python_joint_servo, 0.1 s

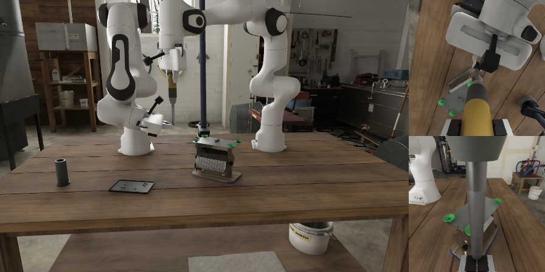R joints 35 -4 -33 159 85 75 26, 397 -168 213, 0 97 -24, 100 0 0, 1. L joints 29 11 31 96 -6 74 -7, 398 -158 398, 0 0 -100, -93 -38 0, 32. Camera 1491 -138 473, -96 9 -27, 9 100 1
right.servo_j([0.603, -0.067, -0.573, 2.769, 1.479, 1.303, 0.447])
right.gripper.move(0.001)
left.servo_j([0.510, 0.200, 0.533, 1.673, -0.105, 1.291, -0.119])
left.gripper.move(0.032)

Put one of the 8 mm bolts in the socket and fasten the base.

right.servo_j([0.603, -0.063, -0.573, 2.768, 1.481, 1.305, 0.444])
right.gripper.move(0.016)
left.servo_j([0.510, 0.199, 0.533, 1.671, -0.105, 1.293, -0.118])
left.gripper.move(0.001)
